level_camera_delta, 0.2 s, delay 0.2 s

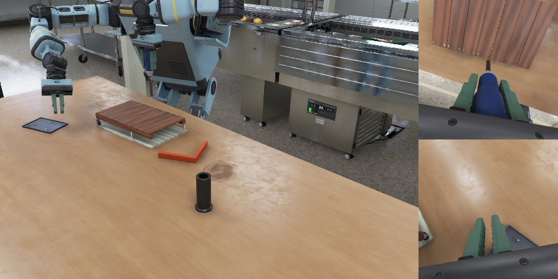R -569 534 1340, 20 68 -70, -91 -13 -39, 12. L -230 389 1425, 0 100 -1, -80 1 60, 34. Base. Camera 619, 0 44 90, 100 0 0

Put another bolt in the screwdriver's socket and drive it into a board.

R452518539551518515500 L500500500500500500486 B500500500
